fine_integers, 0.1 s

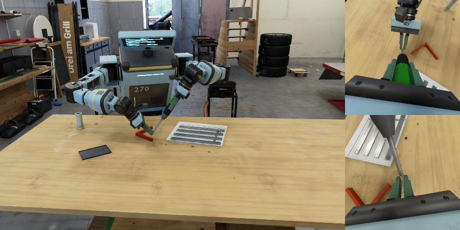R 549 -74 84, 6 64 -77, 100 -9 0, 8. L 560 33 219, -6 -57 -82, -98 18 -6, 33. Base. Camera 1881 -287 681, -91 23 -35, 25 97 -2
54909,-7415,8366,-19124,-17444,-6888,801,55976,3319,21907,16767,-20477,5927,3282,0,0,0

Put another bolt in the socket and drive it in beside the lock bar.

54902,-7411,8323,-19127,-17453,-6892,1421,55956,3318,21910,16761,-20467,5953,7,-14,-20,-2
